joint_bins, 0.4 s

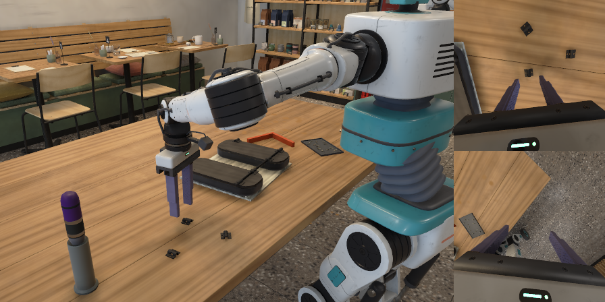R joints 87 106 -64 118 102 -110 -121, 262 -493 283, 0 0 -100, -70 -72 0, 112. L joints 103 104 -124 112 79 -72 41, 277 516 45, 0 0 -100, -52 86 0, 54. Torso joints 360. Base. Camera -483 880 565, 76 -51 -40, -55 -83 0

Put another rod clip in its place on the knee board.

128 130 123 130 126 133 127 223 130 125 119 125 126 135 130 42 134 128 128 128
